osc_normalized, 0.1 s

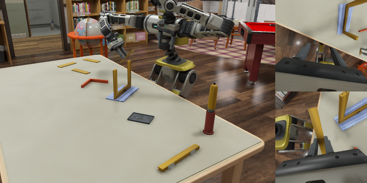R 298 -124 166, -23 63 -74, 97 15 -18, 21. L 332 260 311, -5 -14 -99, 7 -99 13, 70. Base. Camera 1366 1156 613, -63 -68 -39, -73 68 0

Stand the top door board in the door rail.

[0.015, 0.141, 0.053, 0.076, 0.037, -0.015, 1.00, -0.003, -0.136, 0.016, -0.088, 0.033, 0.041, -0.14, 0.000, 0.000, 0.000]
